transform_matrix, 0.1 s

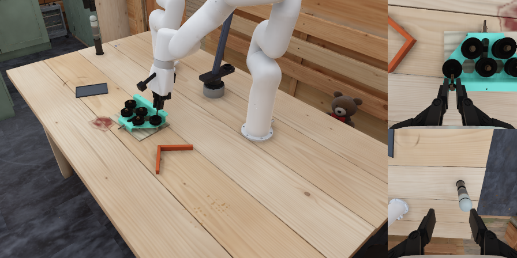R 248 -702 284, 0 4 -100, 1 -100 -4, 62. L 339 54 114, 24 3 -97, 10 -100 0, 13. Camera 890 962 810, -49 -61 -62, -78 62 0
right matrix: 1.000 0.014 0.000 0.248 0.014 -0.999 0.041 -0.702 0.000 -0.041 -0.999 0.284; gripper: 0.062
left matrix: 0.965 0.096 0.242 0.339 0.092 -0.995 0.026 0.054 0.244 -0.002 -0.970 0.114; gripper: 0.013

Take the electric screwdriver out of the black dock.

right matrix: 0.997 0.081 -0.001 0.239 0.081 -0.997 0.002 -0.723 -0.001 -0.002 -1.000 0.275
left matrix: 0.966 0.095 0.242 0.339 0.092 -0.995 0.026 0.053 0.243 -0.002 -0.970 0.114; gripper: 0.000
